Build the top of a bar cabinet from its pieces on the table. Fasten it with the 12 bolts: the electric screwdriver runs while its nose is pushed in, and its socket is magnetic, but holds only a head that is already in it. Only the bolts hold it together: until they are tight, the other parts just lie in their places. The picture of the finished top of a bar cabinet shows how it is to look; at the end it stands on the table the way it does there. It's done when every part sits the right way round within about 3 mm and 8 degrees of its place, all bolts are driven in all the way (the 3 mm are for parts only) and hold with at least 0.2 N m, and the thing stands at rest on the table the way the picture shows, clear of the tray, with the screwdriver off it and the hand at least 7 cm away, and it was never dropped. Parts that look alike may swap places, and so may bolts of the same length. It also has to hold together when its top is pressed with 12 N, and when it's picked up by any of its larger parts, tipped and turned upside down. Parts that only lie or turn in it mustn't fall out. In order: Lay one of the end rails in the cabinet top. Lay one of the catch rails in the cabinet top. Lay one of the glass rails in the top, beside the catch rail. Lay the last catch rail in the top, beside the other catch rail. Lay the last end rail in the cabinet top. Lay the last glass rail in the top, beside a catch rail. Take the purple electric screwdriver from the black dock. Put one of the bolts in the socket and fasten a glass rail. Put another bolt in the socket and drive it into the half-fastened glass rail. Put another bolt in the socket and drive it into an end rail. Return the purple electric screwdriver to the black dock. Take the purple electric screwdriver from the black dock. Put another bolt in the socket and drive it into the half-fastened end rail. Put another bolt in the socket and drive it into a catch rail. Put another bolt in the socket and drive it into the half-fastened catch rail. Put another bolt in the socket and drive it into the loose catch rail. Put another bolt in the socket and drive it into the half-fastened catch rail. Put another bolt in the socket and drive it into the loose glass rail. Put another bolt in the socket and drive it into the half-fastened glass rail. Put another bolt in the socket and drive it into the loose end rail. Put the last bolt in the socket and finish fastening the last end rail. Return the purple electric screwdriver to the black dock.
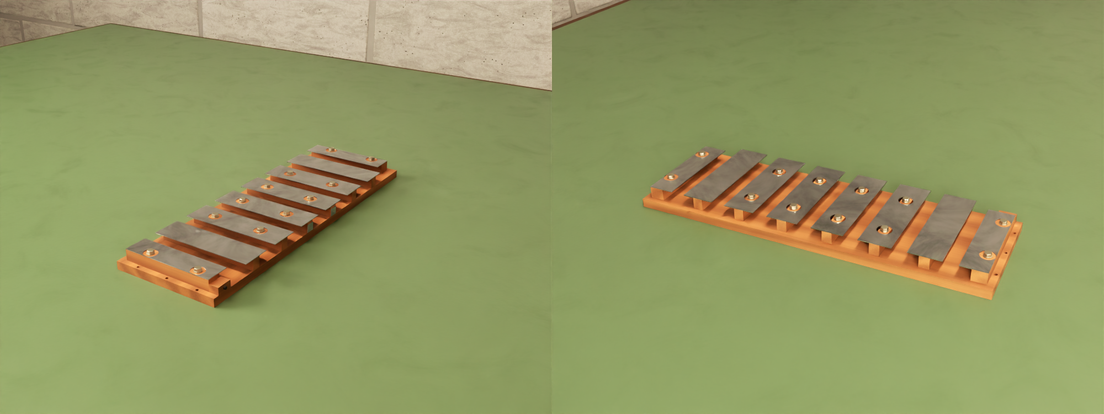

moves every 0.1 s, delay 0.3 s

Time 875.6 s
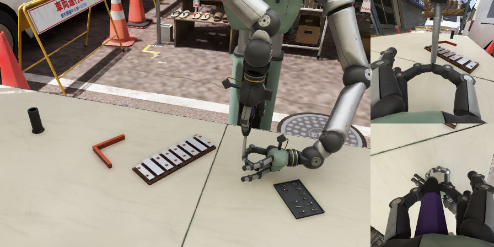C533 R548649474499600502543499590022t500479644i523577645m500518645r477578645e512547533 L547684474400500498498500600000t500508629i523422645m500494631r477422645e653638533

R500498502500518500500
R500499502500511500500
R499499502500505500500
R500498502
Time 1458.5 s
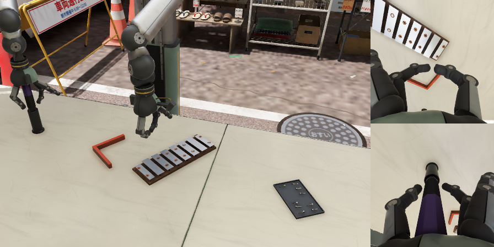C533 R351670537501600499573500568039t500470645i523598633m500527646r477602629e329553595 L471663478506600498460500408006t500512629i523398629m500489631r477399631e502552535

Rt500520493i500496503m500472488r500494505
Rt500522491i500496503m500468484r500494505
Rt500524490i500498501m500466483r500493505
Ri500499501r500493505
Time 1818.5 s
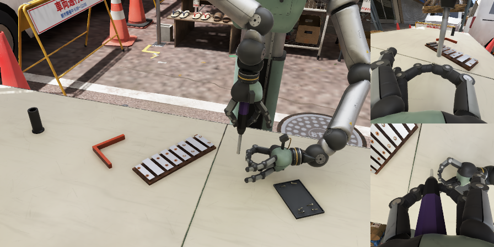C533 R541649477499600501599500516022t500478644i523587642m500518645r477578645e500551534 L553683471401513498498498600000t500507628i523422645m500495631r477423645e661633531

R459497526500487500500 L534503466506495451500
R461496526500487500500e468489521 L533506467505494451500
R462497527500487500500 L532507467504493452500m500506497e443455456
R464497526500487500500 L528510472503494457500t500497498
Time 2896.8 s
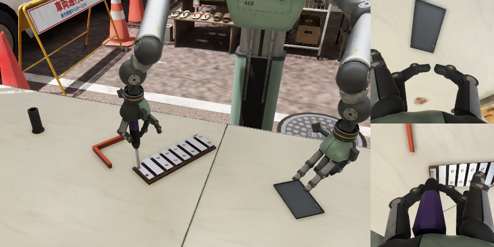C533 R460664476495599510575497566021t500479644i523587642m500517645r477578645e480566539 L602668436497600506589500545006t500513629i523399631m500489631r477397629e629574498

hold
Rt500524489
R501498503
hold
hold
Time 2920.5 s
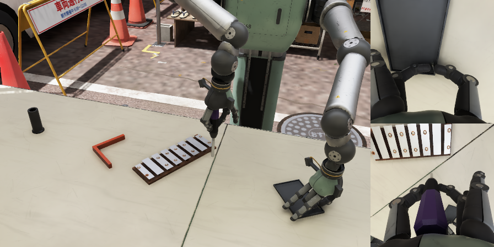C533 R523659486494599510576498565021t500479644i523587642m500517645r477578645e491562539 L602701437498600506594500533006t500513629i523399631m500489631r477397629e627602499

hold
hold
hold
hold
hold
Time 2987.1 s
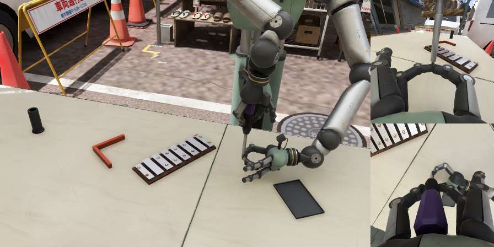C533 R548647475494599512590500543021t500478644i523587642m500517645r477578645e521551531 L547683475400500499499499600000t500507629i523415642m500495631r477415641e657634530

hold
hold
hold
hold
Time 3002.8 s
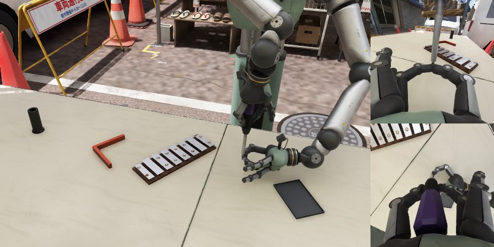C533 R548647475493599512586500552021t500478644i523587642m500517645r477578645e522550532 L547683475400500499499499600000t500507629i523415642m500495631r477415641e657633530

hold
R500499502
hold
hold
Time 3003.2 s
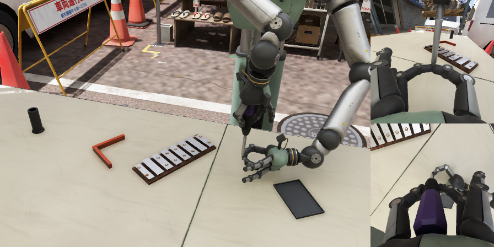C533 R548648475493599512586500551021t500478644i523587642m500517645r477578645e521550532 L547684475400500498498499600000t500507629i523415642m500495631r477415641e657633530

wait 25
R499497502
R499496502
hold
hold
hold
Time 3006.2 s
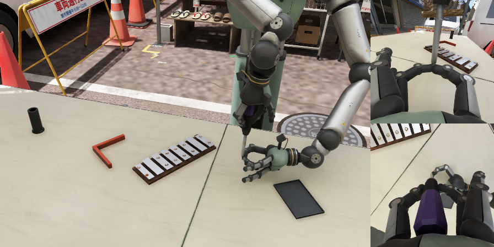C533 R548648475493599512586500552021t500478644i523587642m500517645r477578645e522550532 L547683475400500499499499600000t500507629i523415642m500495631r477415641e657633530

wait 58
L501499501
L505499500500500498500
L512497497501500495500
L520494491502500487500
L528492484503499477500
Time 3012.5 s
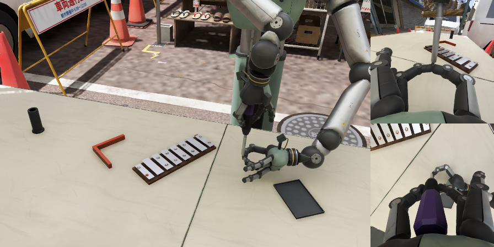C533 R548648475493599512586500552021t500478644i523587642m500517645r477578645e522550532 L548684474400501498498499600000t500507629i523415642m500495631r477415641e658633530

L532494477505498466500e528457474
L533499472506497457500
L533504467506496451500
L532508467506495450500
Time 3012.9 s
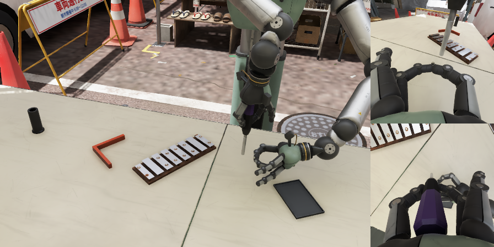C533 R548648475493599512586500551021t500478644i523587642m500517645r477578645e522550532 L559682468406533498496494600000t500507629i523415642m500495631r477415641e670621524

L529509467505494451500
L526510470503494454500
L520513476501495462500
L514516484500496472500
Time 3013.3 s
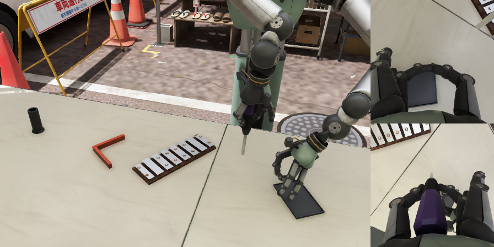C533 R548648475493599512586500551021t500478644i523587642m500517645r477578645e521550532 L574687454444583498484491598000t500507629i523415642m500495631r477415641e664606512

L508518492500497483500
L503518498500499492500
L500516503
L499510504499500499500
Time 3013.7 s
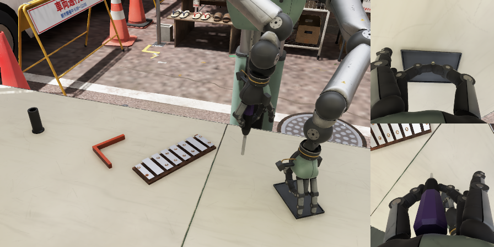C533 R548648475493599512586500552021t500478644i523587642m500517645r477578645e522550532 L584695444491600499473499596000t500507629i523415642m500495631r477415641e629596502

hold
L500501503
L500500503
hold
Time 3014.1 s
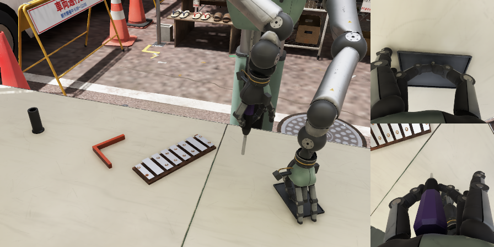C533 R548648475493599512586500552021t500478644i523587642m500517645r477578645e522550532 L584700444494600498473500596000t500507629i523415642m500495631r477414641e623598503

hold
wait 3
L500499504
L500500504
L501501504
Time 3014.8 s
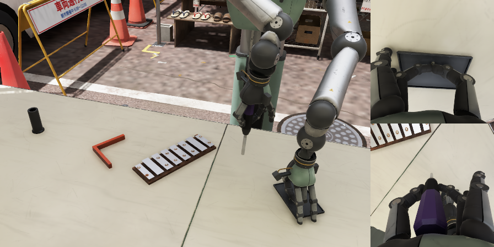C533 R548648475493599512586500552021t500478644i523587642m500517645r477578645e522550532 L584700444494600498473501596000t500507629i523415642m500495631r477414641e623599503

L501501505
L500498502500500500500
hold
hold
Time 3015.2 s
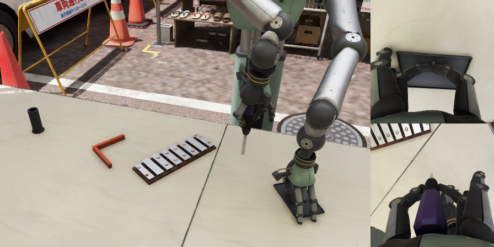C533 R548648475493599512586500552021t500478644i523587642m500517645r477578645e522550532 L584700444495600498473501596000t500507629i523415642m500495631r477413640e624599503

hold
hold
hold
hold
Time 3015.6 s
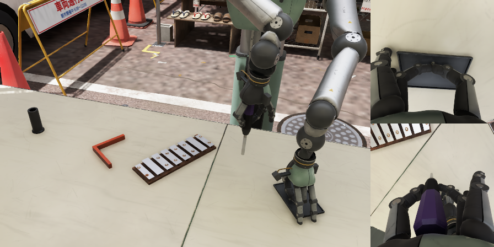C533 R548648475493599512586500552021t500478644i523587642m500517645r477578645e522550532 L584700444495600497473501596000t500507629i523415642m500495631r477414641e624599503

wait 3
L501498504501500500500t500498499m500502499
Lt500499500m500501500r500500501
Lt500501500m500499500r500501500
Lr500500499
Lt500502500m500498500r500502501
Lt500502500m500498500r500501500
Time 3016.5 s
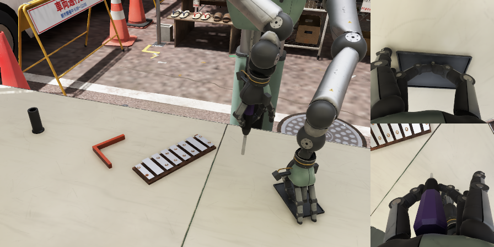C533 R548648475493599512586500552021t500478644i523587642m500517645r477578645e522550532 L584700444495600498473500596000t500507629i523415642m500495631r477413641e623599503

Lt500504500m500496500
hold
Lr500501501
Lr500502502
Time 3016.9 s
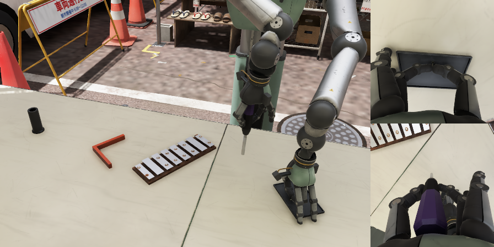C533 R548648475493599512586500552021t500478644i523587642m500517645r477578645e522550532 L584700444495600498473500596000t500510629i523415642m500492631r477413640e623599503

L500497503
L500494503r500502501
L500488503
L500482504i500494497m500499500r500494496
L500480504i500489493r500488492
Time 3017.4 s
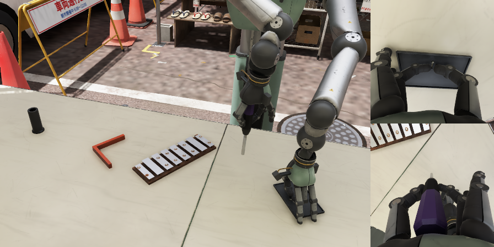C533 R548648475493599512586500552021t500478644i523587642m500517645r477578645e522550532 L584699444495600498473500596004t500512629i523415642m500490631r477414641e624598503

L501480503i500489492r500488492
L500482503i500490492r500490492
L500487502i500492494r500493494
L499492502r500495496
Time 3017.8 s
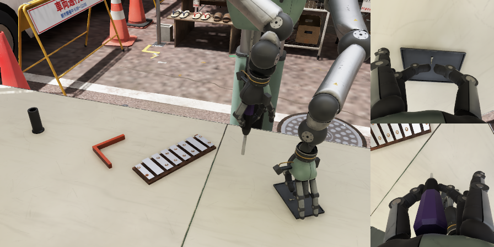C533 R548648475493599512586500552021t500478644i523587642m500517645r477578645e522550532 L584694445495600498473500596005t500512629i523409639m500490631r477410638e628596502

Li500498498
Li500499499
L500499502i500497497
hold
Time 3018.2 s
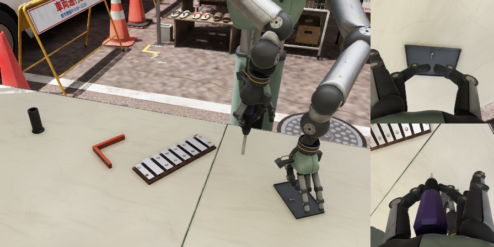C533 R548648475493599512586500552021t500478644i523587642m500517645r477578645e522550532 L584688445495600498473500596005t500512629i523399631m500489631r477398630e631593501

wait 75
L500501502
L501505501500501500500
L501512501500502501500
L501517500500502501500
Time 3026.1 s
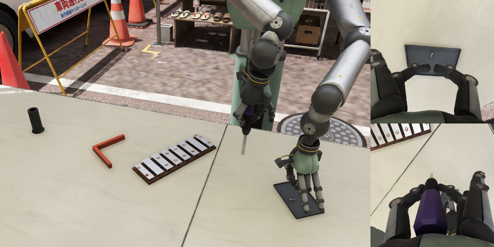C533 R548648475493599512586500552021t500478644i523587642m500517645r477578645e522550532 L584688445495600498473500596005t500512629i523400631m500489631r477398629e630594501

L501519500500502500500
L501519501
L501514502499501500500
L500507502
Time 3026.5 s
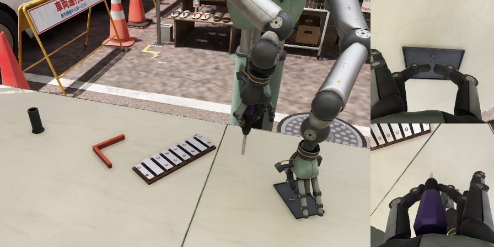C533 R548648475493599512586500552021t500478644i523587642m500517645r477578645e522550532 L584694444494600499475499597005t500512629i523400631m500489631r477398629e628596502

L500504503
L499503503
L499502503
L500500503
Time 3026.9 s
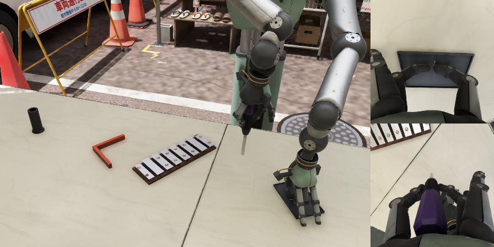C533 R548648475493599512586500552021t500478644i523587642m500517645r477578645e522550532 L585700443494600499477500597005t500512629i523400631m500489631r477398629e623599503

Lt500501500
Lt500498500i500498498m500502500
Lt500496500m500505500
hold
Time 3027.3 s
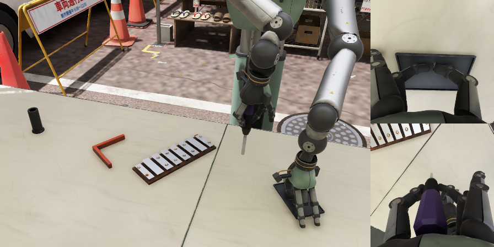C533 R548648475493599512586500552021t500478644i523587642m500517645r477578645e522550532 L584702443494600499477500597005t500512629i523400631m500490630r477398629e621600504

Lt500496501m500504501
Lt500499500m500501500
Lt500500499i500498498m500502498r500501501
L501498503t500499498i500501500m500505497r500505504
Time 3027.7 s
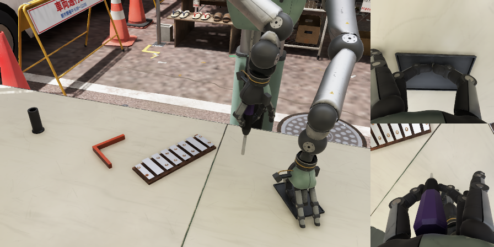C533 R548648475493599512586500552021t500478644i523587642m500517645r477578645e522550532 L584702443494600499477500597000t500509628i523400632m500493630r477398629e621600504

L501495504i500502502r500506505
L500491504t500498499i500502502r500506505
L500487504t500497499i500502501m500505498r500506505
L500485504t500496498i500503502m500506497r500506505
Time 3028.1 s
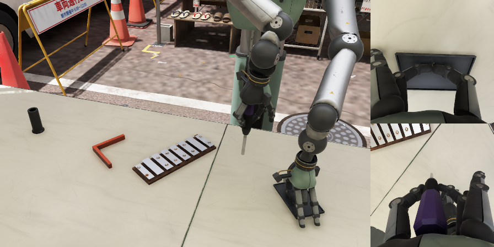C533 R548648475493599512586500552021t500478644i523587642m500517645r477578645e522550532 L584702444494600499477500597000t500509628i523403634m500494630r477400632e623599504

L500486503i500505503r500507505
L500489502t500495498i500507504m500507496r500504503
L500493502i500507504
Li500507504r500502501
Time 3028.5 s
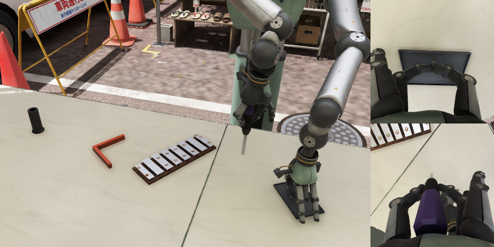C533 R548648475493599512586500552021t500478644i523587642m500517645r477578645e522550532 L584697444494600498477500597000t500509628i523406636m500495630r477407637e627597502

L500498503i500507504r500501501
Lt500496497i500507504
Li500506503r500502501
Lr500501501
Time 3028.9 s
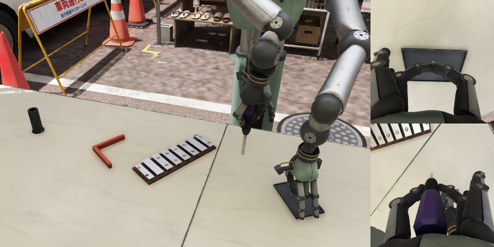C533 R548648475493599512586500552021t500478644i523587642m500517645r477578645e522550532 L584695444494600499477500597000t500508629i523415641m500494630r477411640e628597502

Li500503501r500501501
Lr500502501
Lr500499500
hold
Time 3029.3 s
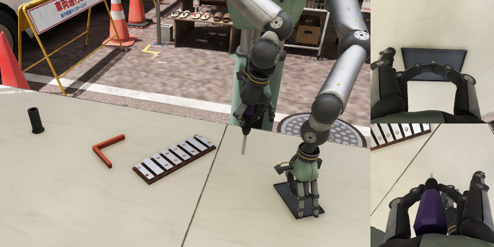C533 R548648475493599512586500552021t500478644i523587642m500517645r477578645e522550532 L585695444494600499477500597000t500508629i523421645m500495630r477412641e628597502

hold
hold
hold
hold
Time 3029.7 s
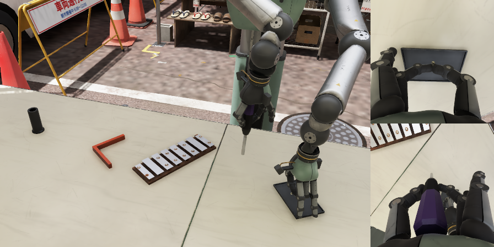C533 R548648475493599512586500552021t500478644i523587642m500517645r477578645e522550532 L584695444494600499477500597000t500508629i523423645m500495630r477413642e628597502

hold
hold
hold
hold
hold
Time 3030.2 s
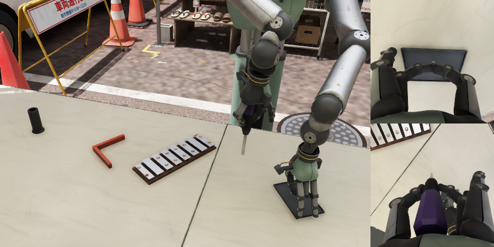C533 R548648475493599512586500552021t500478644i523587642m500517645r477578645e522550532 L584695444494600499477500597000t500508629i523423645m500495630r477413641e628597502

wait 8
Lm500506496
hold
Lt500497498m500505497
hold
hold
hold
hold
hold
Lt500498499i500499500m500504498
Li500496498r500497498
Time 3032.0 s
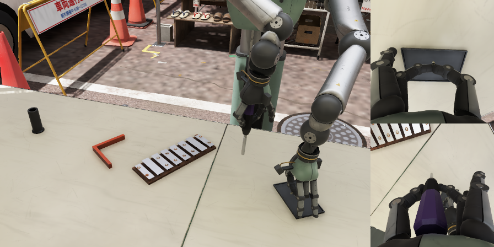C533 R548648475493599512586500552021t500478644i523587642m500517645r477578645e522550532 L584695444494600499477500597000t500508628i523423645m500495630r477413641e628597502

Li500495498r500496497
Li500495497r500495497
Li500496498
Lt500497498i500499499m500504497r500497498
Li500502501r500501500
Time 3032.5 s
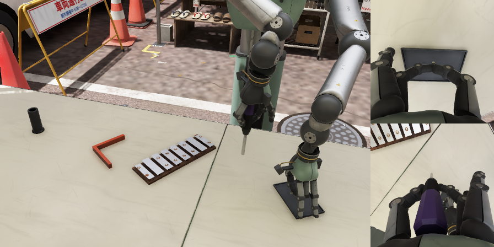C533 R548648475493599512586500552021t500478644i523587642m500517645r477578645e522550532 L584695444494600499477500597000t500508629i523419644m500495630r477412640e628597502

Li500504502
Li500504502r500503502
Lr500506503
Li500502501
Li500502501
Lr500505502
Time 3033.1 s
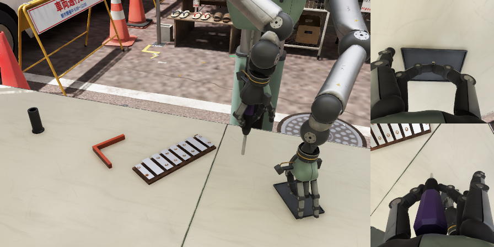C533 R548648475493599512586500552021t500478644i523587642m500517645r477578645e522550532 L584695444494600499477500597000t500508628i523421644m500495630r477412640e628597502

Lr500505503
Lr500505502
hold
R499498502500499500500 L499496503500500501500
R499497502500497500500 L497492504500500503500
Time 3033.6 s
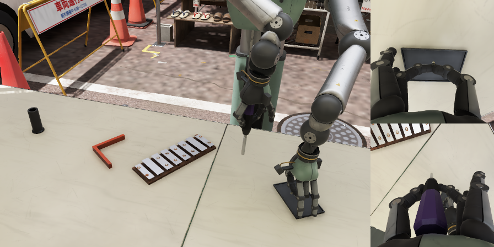C533 R548648475493599512586500552021t500478644i523587642m500517645r477578645e522550532 L584695444494600499477500597000t500508628i523422645m500495630r477421645e628597502

R499495502500493499500 L493487508500501509500
R499494501500490499500 L489482514500503517500e544501501
R499493501500487499500 L482482521499504526500
R500492501501484499500 L473487526499505535500
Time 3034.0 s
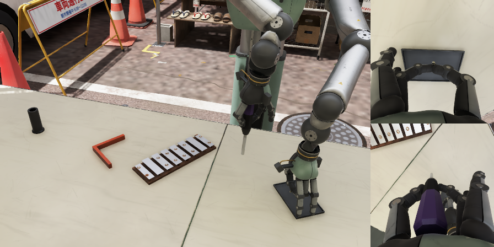C533 R548647475493599511583500556021t500478644i523587642m500517645r477578645e522549532 L582692445487599499477498597000t500508628i523422645m500495630r477423645e634597502

R499491501501484499500 L468491529498505541500
R497490500501484498500 L465492530497505543500
R496492500501484498500e503501500 L464493531496505545500
R496494500501486499500 L463495532495504545500
